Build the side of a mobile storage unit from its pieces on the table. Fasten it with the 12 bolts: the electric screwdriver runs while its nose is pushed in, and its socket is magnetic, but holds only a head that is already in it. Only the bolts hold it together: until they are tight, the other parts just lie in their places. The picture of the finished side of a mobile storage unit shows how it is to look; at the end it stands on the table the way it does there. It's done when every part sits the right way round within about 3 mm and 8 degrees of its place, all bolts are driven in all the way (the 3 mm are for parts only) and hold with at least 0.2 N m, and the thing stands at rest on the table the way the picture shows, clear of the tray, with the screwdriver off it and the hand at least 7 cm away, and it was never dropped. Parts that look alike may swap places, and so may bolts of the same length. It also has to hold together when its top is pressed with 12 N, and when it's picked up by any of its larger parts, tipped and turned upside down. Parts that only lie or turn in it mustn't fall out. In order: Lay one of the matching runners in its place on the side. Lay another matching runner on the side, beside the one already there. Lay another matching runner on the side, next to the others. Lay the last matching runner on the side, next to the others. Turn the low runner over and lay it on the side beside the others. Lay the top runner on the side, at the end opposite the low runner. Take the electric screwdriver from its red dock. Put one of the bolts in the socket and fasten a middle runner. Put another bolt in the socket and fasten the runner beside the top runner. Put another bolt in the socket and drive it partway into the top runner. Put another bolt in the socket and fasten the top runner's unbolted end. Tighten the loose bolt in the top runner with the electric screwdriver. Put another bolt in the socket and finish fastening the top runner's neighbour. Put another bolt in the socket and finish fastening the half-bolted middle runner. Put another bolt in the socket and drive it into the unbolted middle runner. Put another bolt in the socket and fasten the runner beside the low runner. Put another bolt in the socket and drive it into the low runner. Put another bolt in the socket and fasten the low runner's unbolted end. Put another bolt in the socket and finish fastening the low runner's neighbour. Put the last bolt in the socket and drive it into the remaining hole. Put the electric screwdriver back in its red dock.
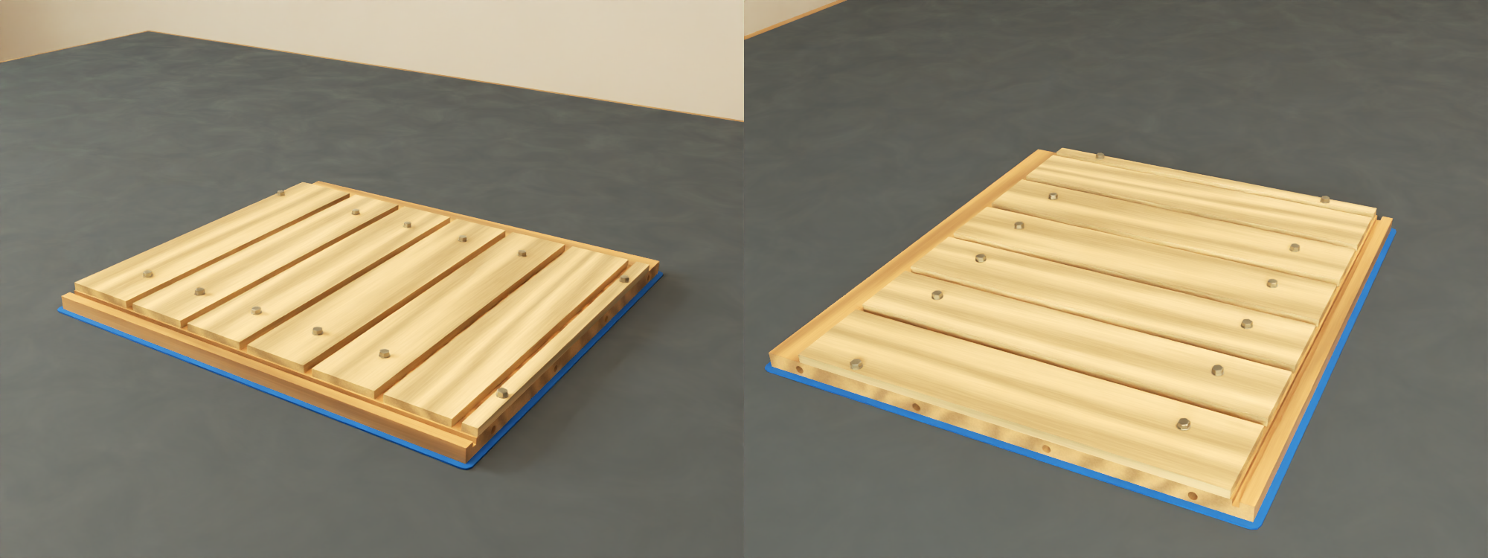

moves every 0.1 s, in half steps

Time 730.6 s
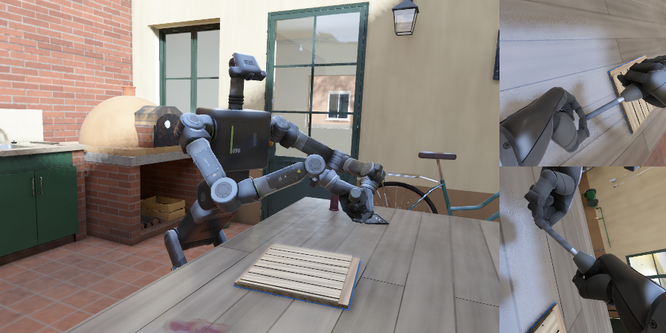C508 R590582537518587453598487514000t536565602i520535571m505534571r491529568l479528567e484568555 L592589575412539472452430554000t517461606i519449608m507455563r490457556l478458551e607552680

R500504513
Rr499513481
R497500508
R496494502
R496490495t497508496
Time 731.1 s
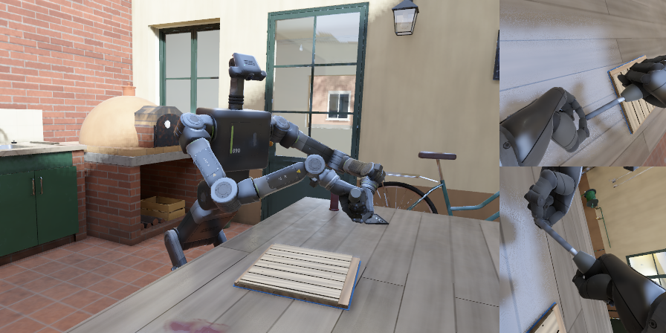C508 R590582537518587454598487514000t536565602i520535571m505534571r491529568l479528567e484568555 L592589575412539472452430554000t517461606i519449608m507455563r490457556l478458551e607552680

R496488495
R496488495
R497492499497502499500
hold
R496496502
Rt498508494
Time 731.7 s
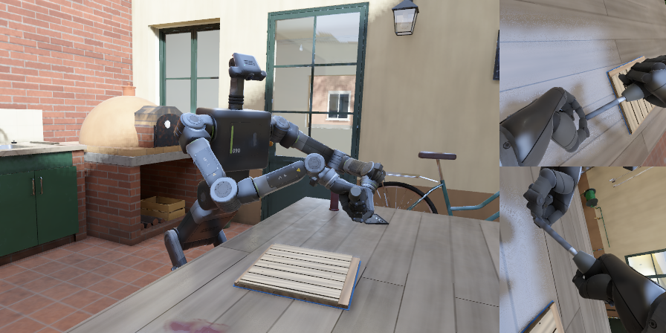C508 R590581536518586453598487513000t536565603i520536571m505534571r491530568l479528567e484568555 L592589574412539472452431554000t518461606i519449608m507455563r490457556l478458551e607552679

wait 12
L496498500t502493496i502508495
R497494499 Lt500499499i500501499
R496492497 Lt500501500i500499500
R497488493t497507496 Lt500502500i500498500
R494486487i502510485 Lt500503500i500498500
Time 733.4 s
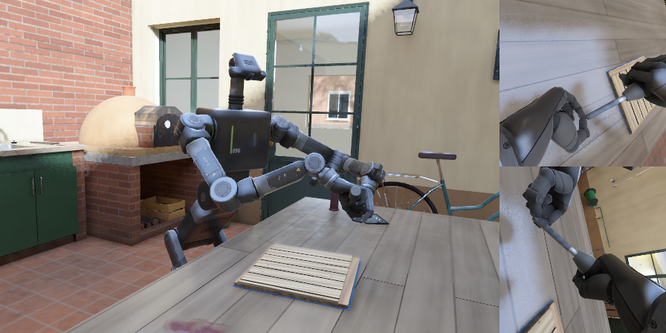C508 R590581536518586452598487513000t536566602i520535571m505534571r491530568l479528567e484567554 L592589574412539472452431554000t518461606i519448608m507455563r490457556l478458551e607552679

R492484484 Lt500503500i500497500
R485480478498500501500 L503502510499502498500t500504500i499496500
R470474466492500502500 L511510532496510495500t500507501i499491500m500501505r500500503l500501501
R450474456483498502500 L523516556488520490500t500505501m500502507r500501504l500502505
R431476454473496504500 L532514567480534481500t500502500m499501508r500502507l500501504
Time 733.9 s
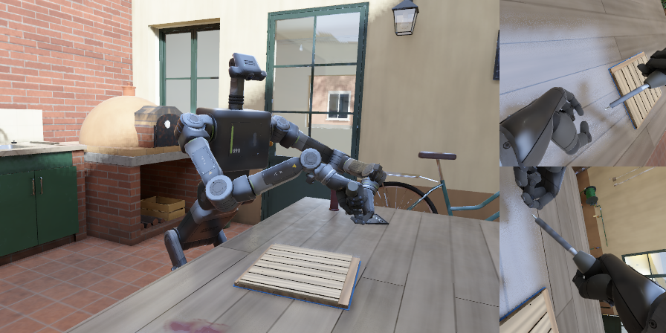C508 R584576528518583447598489515000t536565602i520536571m505534571r491529568l480528567e479566550 L595591580412541477454435560007t517469607i518439608m507456567r490458558l478460553e606552684

R418480451467496505500 L539512570473546476500m499500506r500501504l500501503
R414484451465496506500 L542510573471550472500m500500504r500499503l500500502
R413486449465496506500t498507496 L541510576471552472500i500500499m500500502r500500502
R411484445464496504500 L542508577471552472500m500500502l500500502
R409482444464496504500m499509486 L542510577471552472500r500500502
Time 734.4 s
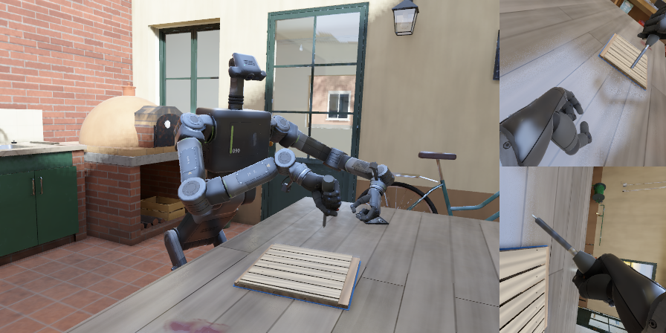C508 R564572515517565426598497520000t536565602i520536571m505534571r491529568l480528567e458567542 L605595598418557500472460587007t517469607i518437608m506457573r490459564l478460557e606551692

R405482446463496507500 L543512579471552472500r500501502l501501503
R407482450465496506500 L541512580471552472500
R411482450465496506500 L537508580472552474500
R415480448465496506500 L536504578472550474500e502482521
R414480446465496506500r498513482 L540506578471550472500
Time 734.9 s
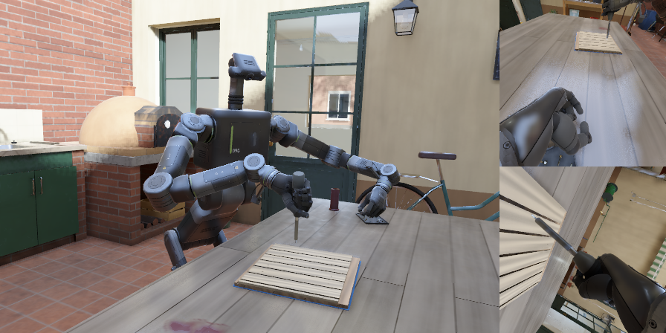C508 R539566499518535408597511523000t536565602i520536571m505534571r491529568l480528567e432562539 L618599622441579516513490599007t517469607i518437608m506457574r490460566l479461560e605548697

R415484448464496504500t498507495 L544508581471552472500
R422490453464496504500 L542506582471552472500
R436502464471496505500m500508486 L541506585471552472500
R458514483486498503500 L538506584472552474500
R479520494 L531506569476544478500
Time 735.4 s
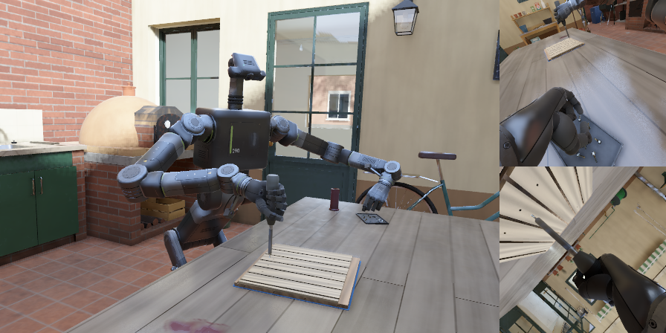C508 R522564489521510403595521523000t536566602i520536571m505534571r491530568l480528567e413558542 L629601641467593514552505585007t517469607i518437608m506457574r490460566l479461560e605544704

R493514499 L517502539487524486500
hold
hold
hold
hold
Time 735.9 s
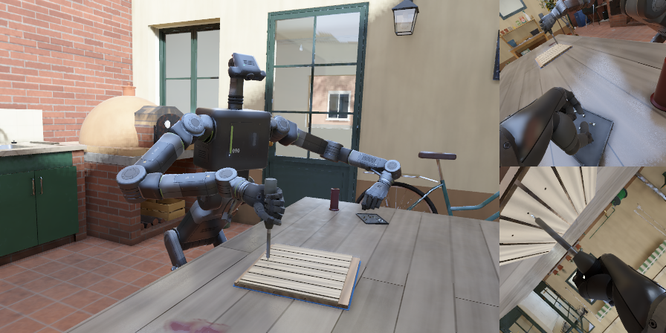C508 R521567488521510403595521522000t536566602i520536571m505534571r491530568l480528567e412558543 L633602648477597511565507576007t517469607i518437608m506457574r490460566l479461560e604543705

Rt497506496
hold
hold
hold
Rt498506497m500508485
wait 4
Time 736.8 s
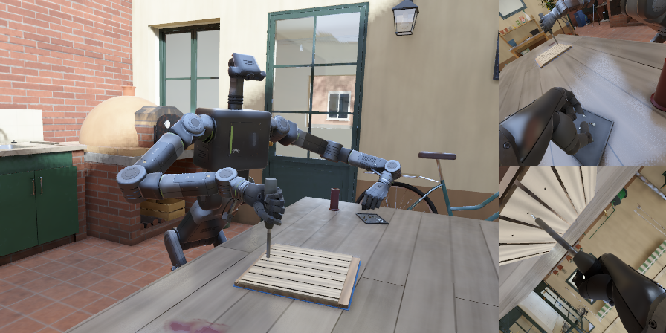C508 R521567488521510403595521522000t536565602i520536571m506534571r491530568l480528567e412558543 L633602648477597511565507576007t517469607i518437608m506457574r490460566l479461560e604543705

hold
hold
R496500500
R495504498
R495506498
R496506497
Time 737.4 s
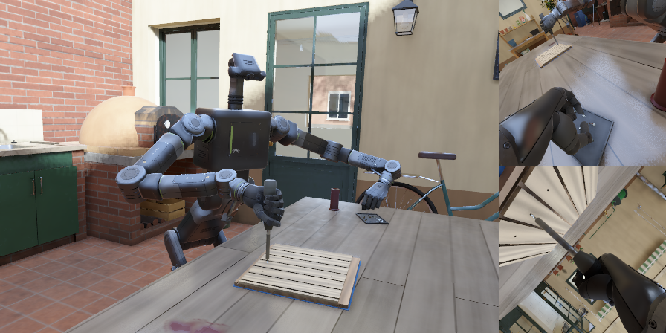C508 R520568488521510403595521522000t536565602i520536571m506534571r491530568l480528567e412559544 L633602648477597511565507576007t517469607i518437608m506457574r490460566l479461560e604543705

R497506499
R499506498
R498504501t498506496
R498498501
hold
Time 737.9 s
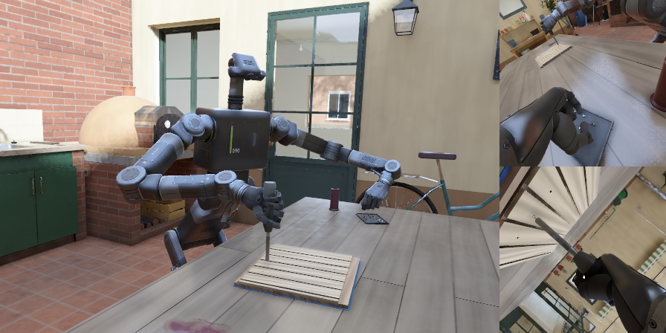C508 R520569488521510403595521522000t536565602i520536571m506534571r491530568l479528567e412559544 L633602648477597511565507576007t517469607i518437608m506457574r490460566l479461560e604543705

hold
hold
Ri502510484
hold
hold
R497494499
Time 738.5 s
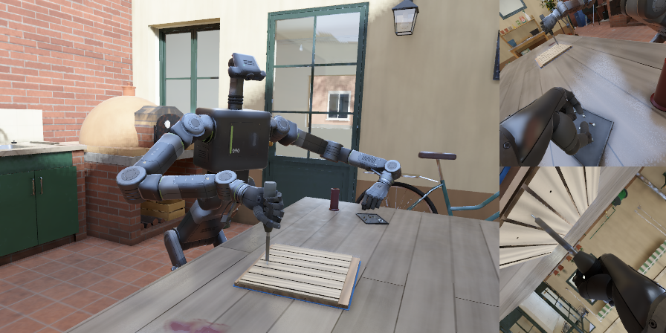C508 R520569488521510403595521522000t536565602i520536571m506534571r491530568l480528567e412559544 L633602648477597511565507576007t517469607i518437608m506457574r490460566l479461560e604543705

R499492498
R502490499
R504494498t497505497
R504500498r499513482
R502504499
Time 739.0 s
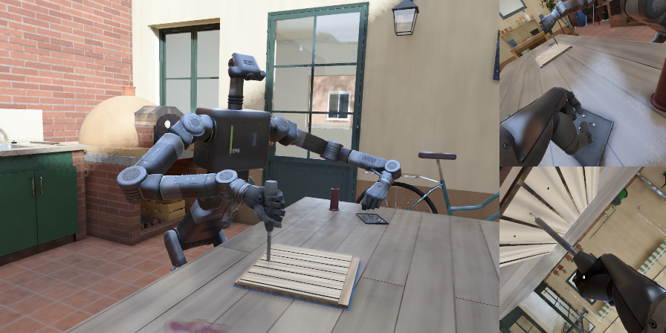C508 R521568487521510403595521522000t536565602i520536571m506534571r491530568l480528567e413559544 L633602648477597511565507576007t517469607i518437608m506457574r490460566l479461560e604543705

R498504501
R497506499
R498498501i502510485
R498496501
hold
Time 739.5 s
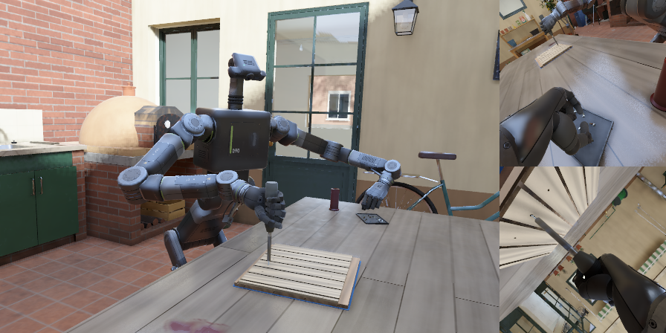C508 R521569487521510403595521522000t536565602i520536571m506534571r491530568l480528567e413560544 L633602648477597511565507576007t517469607i518437608m506457574r490460566l479461560e604543705

Rm500508486
Rt498506497
hold
R497498499
hold
R496500500
R494502501
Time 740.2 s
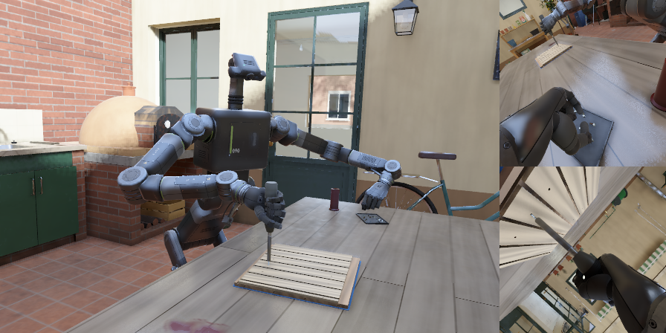C508 R521569487521510403595520522000t536565602i520536571m506534571r491530568l480528567e413560544 L633602648477597511565507576007t517469607i518437608m506457574r490460566l479461560e604543705

R494502501t498506496m499508486
R495502498
R498502496r498512482
R501502497
R503502501t498506496
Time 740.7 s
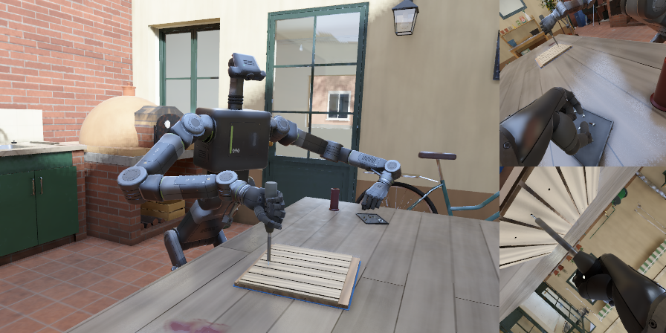C508 R521569487520511403595520522000t536565602i520536571m505534571r491530568l479528567e413560544 L633602648477597511565507576007t517469607i518437608m506457574r490460566l479461560e604543705

R499500503i501510485
R495500504
R495500503
R496494497m500508486
Rl499513481
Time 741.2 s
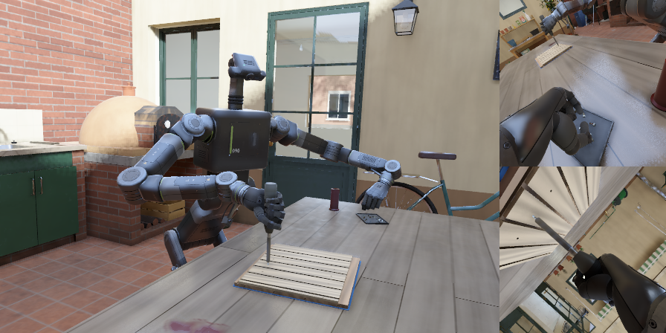C508 R521569487521510403595520522000t536565601i519536571m505534571r491530568l479528567e412560544 L633602648477597511565507576007t517469607i518437608m506457574r490460566l479461560e604543705

R499498498
hold
Rt497506497
Rl498512480
Ri502510485
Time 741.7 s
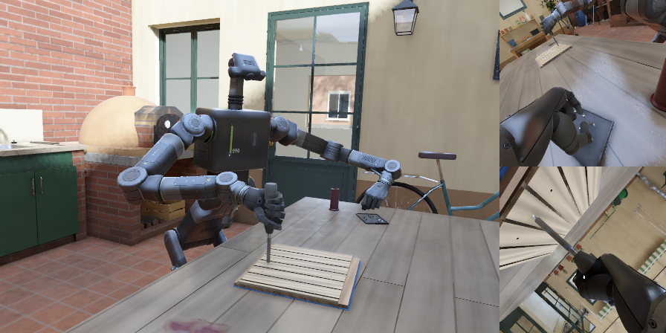C508 R521570487521510403595521522000t536565602i519536571m505534571r491530568l480528567e412560544 L633602648477597511565507576007t517469607i518437608m506457574r490460566l479461560e604543705

hold
R498498501l498512481
R498502501
R498508501
R497510499
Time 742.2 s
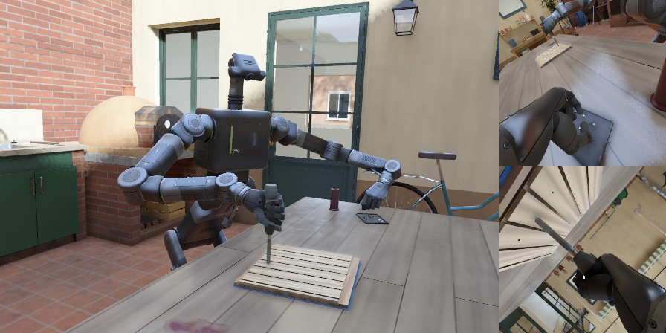C508 R521571487521510403595520522000t536565602i520536571m505534571r491530568l479528567e413560544 L633602648477597511565507576007t517469607i518437608m506457574r490460566l479461560e604543705

R497510499
R498512496
hold
Rt498507496
R498510496m500508486
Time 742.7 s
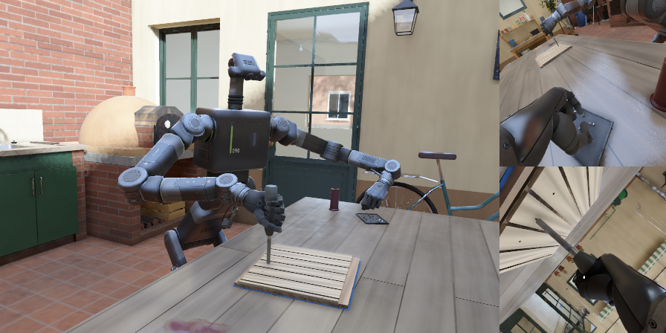C508 R521571487521511403595520523000t536565602i520536571m505534571r491530568l479528567e413560544 L633602648477597511565507576007t517469607i518437608m506457574r490460566l479461560e604543705

hold
hold
hold
hold
R497510499r499513482
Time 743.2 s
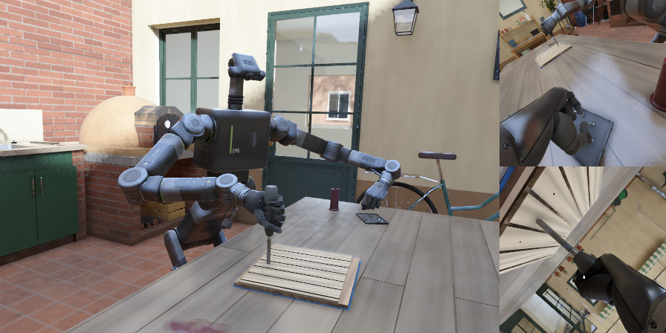C508 R521572487521512403595520523000t536565602i520536571m505534571r491530568l479528567e413560544 L633602648477597511565507576007t517469607i518437608m506457574r490460566l479461560e604543705

hold
Rt498507495
hold
hold
R499510498
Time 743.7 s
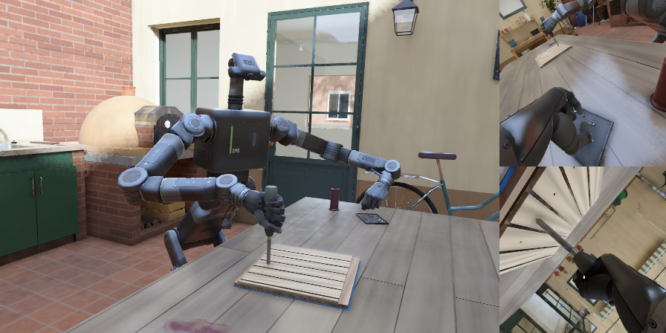C508 R521572487521511403595520523000t536566602i520536571m505534571r491530568l479528567e413561544 L633602648477597511565507576007t517469607i518437608m506457574r490460566l479461560e604543705

hold
R497510499
Rt498506496
hold
hold
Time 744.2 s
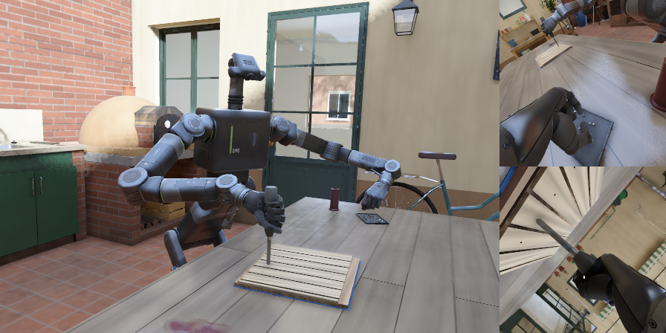C508 R521572487521511403595520523000t536566601i520536571m505534571r491530568l479528567e413561544 L633602648477597511565507576007t517469607i518437608m506457574r490460566l479461560e604543705

R499510498
Rt498506497
R497510499
hold
hold
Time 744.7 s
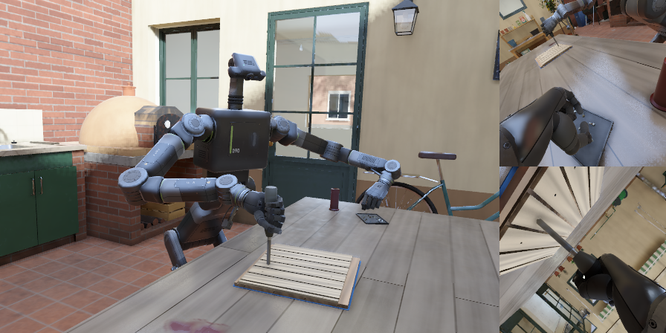C508 R521572487521511403595520523000t536565602i520536571m505534571r491530568l479528567e413561545 L633602648477597511565507576007t517469607i518437608m506457574r490460566l479461560e604543705

R499510498
hold
R497510499
hold
hold
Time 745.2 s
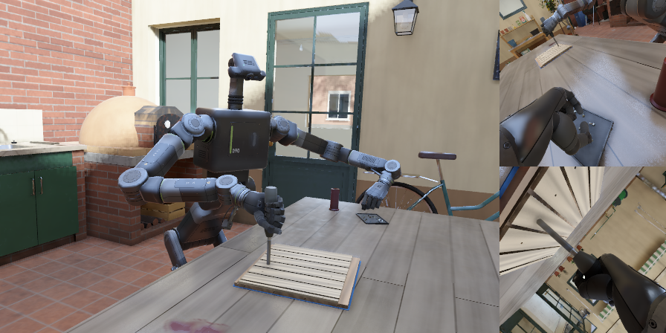C508 R521572487521511403595520523000t536565602i520536571m505534571r491530568l479528567e413561545 L633602648477597511565507576007t517469607i518437608m506457574r490460566l479461560e604543705

R499510498i503510485
hold
R497510499
hold
hold
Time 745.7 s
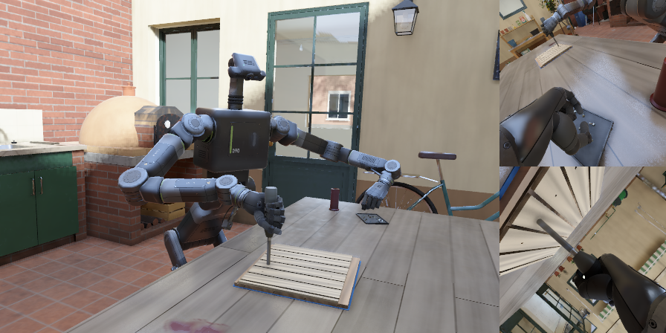C508 R521573487521511403595520523000t537565602i520536571m505534571r491530568l479528567e413561545 L633602648477597511565507576007t517469607i518437608m506457574r490460566l479461560e604543705

R499510498i502510485
hold
hold
R497510499
hold
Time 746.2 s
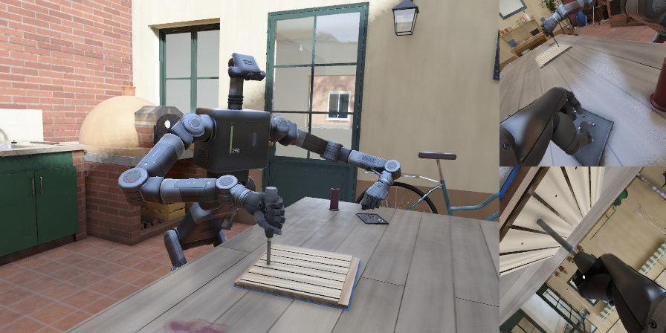C508 R521573487521511403595520523000t537565602i520536571m505534571r491530568l479528567e413561545 L633602648477597511565507576007t517469607i518437608m506457574r490460566l479461560e604543705

hold
hold
R499510498
Rr498512482
R496510497l498512480
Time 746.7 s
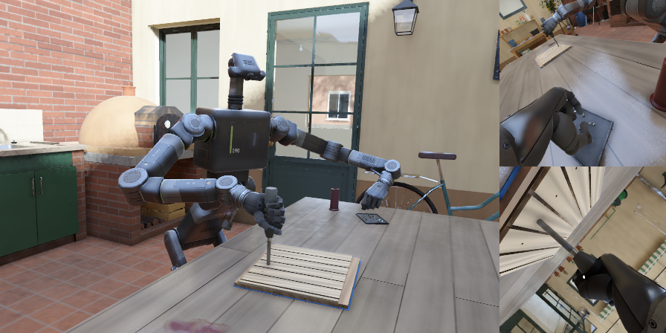C508 R521573487521511403595520523000t537565602i520536571m505534571r491530568l479528567e413561545 L633602648477597510565507576007t517469607i518437608m506457574r490460566l479461560e604543705

hold
hold
Ri501510485
R499510498
hold
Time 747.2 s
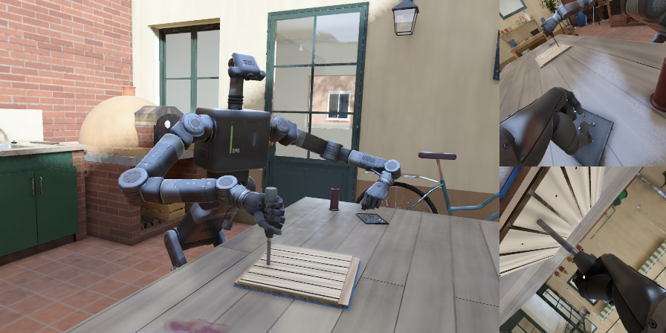C508 R521573487521512403595520523000t536565602i519536571m505534571r491530568l479528567e413561545 L633602648477597510565507576007t517469607i518437608m506457574r490460566l479461560e604543705

hold
Rt497506496e505534524
R497506499
R496500502
R496488502
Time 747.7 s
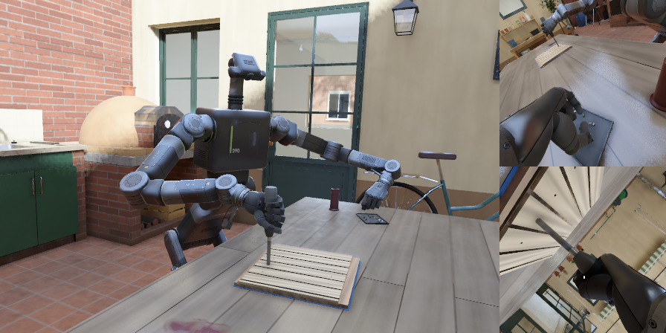C508 R521572487521511403595520523000t536566602i519536571m505534571r491530568l479528567e413564547 L633602648477597511565507576007t517469607i518437608m506457574r490460566l479461560e604543705

R496472500
R496462500i502510485
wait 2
R498498501
hold
Rt498505497r499512482
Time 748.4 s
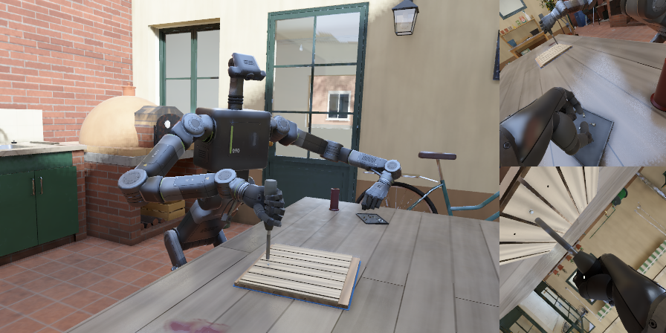C508 R520567487521510403595521522000t536565602i520536571m506534571r491530568l479528567e413562545 L633602648477597511565507576007t517469607i518437608m506457574r490460566l479461560e604543705

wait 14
Ri503510485
hold
hold
hold
Rt498502499i502510485
Rt498500500
hold
Rl499512480
Rt497503499
hold
Rl498512480
Rt498502499
Ri501511485
hold
hold
hold
Rt498503499
hold
Rt498504498
Rt497504498l498512480
hold
Rt497504497r498512481
Rt497505497
hold
hold
hold
Rt497505497
hold
Rt497506497
hold
Ri502510485
hold
hold
hold
Rt497506496
hold
Rt497507496i503510485
hold
Rt498506496
Rt499502499r499513482
Rt499501499
hold
hold
hold
Ri502511486
hold
hold
Ri501511485
hold
hold
hold
Rt498503499
hold
Rt498504499
Rt498504498
hold
Rt497505497
hold
Rt497505497
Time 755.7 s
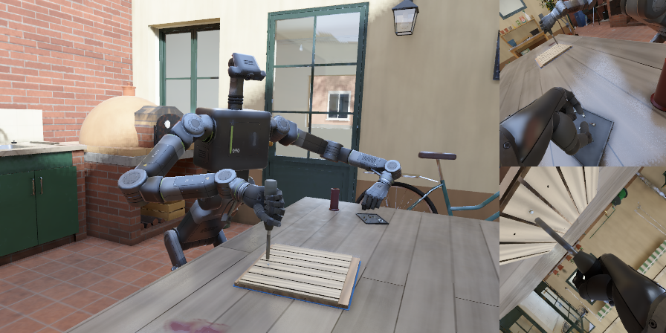C508 R520567487521510403595521522000t535565602i519536571m506534571r491530568l479528566e413562545 L633602648477597511565507576007t517469607i518437608m506457574r490460566l479461560e604543705

hold
Rt497506497
hold
hold
Rt497506496
hold
hold
Rt497506496r498512482
hold
hold
Rt497506496
hold
Ri502510485
Rt497507496m500508485
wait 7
Ri503510485
L496500502
Rt498506497 L491514509
Rt499502499 L487526515
Rt499501500 L490530512
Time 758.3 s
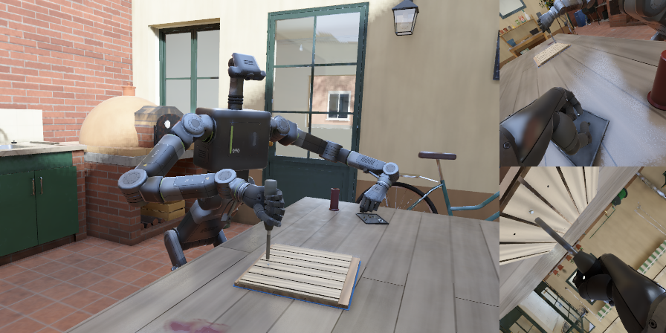C508 R520567487521510403595521522000t536564603i520536571m506534571r491530568l480528566e413562545 L631606650477597511565507576007t517469607i518437608m506457574r490460566l479461560e604543707

Rt499501499 L495524504
hold
Rm499508486 L497502499
Ri501511485
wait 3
Rt498503499
Rt498504499
Rt497504498m500508486r499512482
hold
Rt497505497
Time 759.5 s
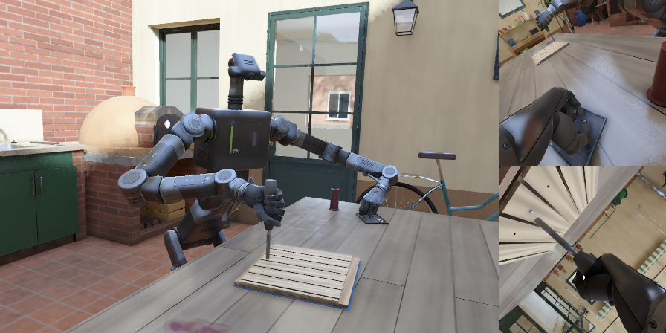C508 R520567487521510403595521522000t535564603i520536571m505534571r491530568l479528566e413562545 L631609650477597511565507576007t517469607i518437608m506457574r490460566l479461560e603544706

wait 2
Rt497505497 L500500500
L500502500
Rt497506497 L502504499
L502506499
L500506500
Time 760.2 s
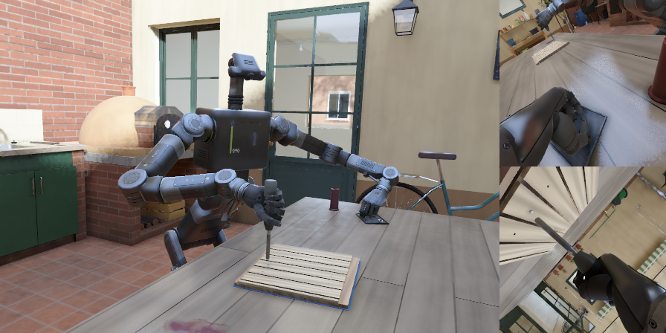C508 R520567487521510403595521522000t535564603i520536571m505534571r491530568l479528566e413562545 L632610650477597511565507576007t518469606i518437608m506457574r490460566l479461560e603545705

L498498501
Rt497506496
Rt497507496
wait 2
Rt498507495
hold
Lt500496500i500504500
Ri502510485 L499500503t500495500i500505500
hold
